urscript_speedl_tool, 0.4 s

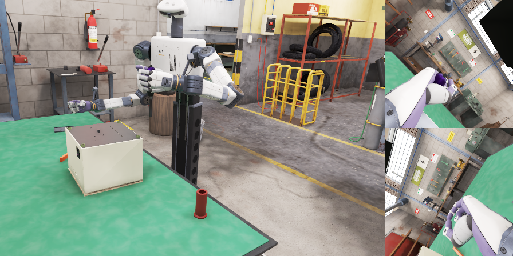R -626 462 1651, 15 -22 -96, -99 0 -15, 0, tips 17 38 106, 19 50 107, 7 43 68, -10 41 61, -21 40 55. L -197 182 1131, -93 -9 35, 34 12 93, 0, tips 35 -64 103, 20 -37 68, 5 -36 68, -9 -32 64, -22 -31 61. Base. Camera 655, 2 32 95, 100 -5 0

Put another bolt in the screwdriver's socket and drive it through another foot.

speedl(in_tool([0.000, 0.000, 0.000, 0.00, 0.00, 0.00]), a=5) # right
rq_move(255) # right
set_thumb([0.000, 0.000, 0.000]) # right
set_index([0.000, 0.000, 0.000]) # right
set_middle([0.000, 0.000, 0.000]) # right
set_ring([0.000, 0.000, 0.000]) # right
set_little([0.000, 0.000, 0.000]) # right
speedl(in_tool([0.000, 0.000, 0.000, 0.00, 0.00, 0.00]), a=5) # left
rq_move(255) # left
set_thumb([0.000, 0.000, 0.000]) # left
set_index([0.004, 0.002, 0.000]) # left
set_middle([0.000, 0.000, 0.000]) # left
set_ring([0.000, 0.000, 0.000]) # left
set_little([0.000, 0.000, 0.000]) # left
set_base([0.105, 0.264, -0.556])
